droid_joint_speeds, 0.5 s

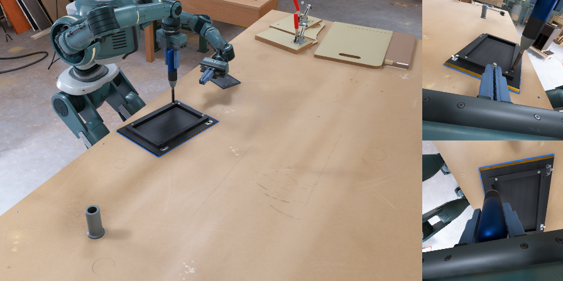R joints 124 22 -102 111 -60 82 3, 350 -36 199, 0 -1 -100, 99 -17 0, 35. L joints 41 54 -55 106 -43 48 -79, 421 73 94, 1 -98 -20, -100 -1 0, 2. Torso joints 269. Base. Camera 1247 -1395 991, -38 72 -58, 88 48 2

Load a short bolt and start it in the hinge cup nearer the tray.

[0.10, -0.32, 0.11, -0.63, 0.19, 0.27, -0.21, 1.00, 0.00, 0.00, 0.00, 0.00, 0.00, 0.00, 0.00, 1.00, 0.000, 0.000, 0.000, 0.000]
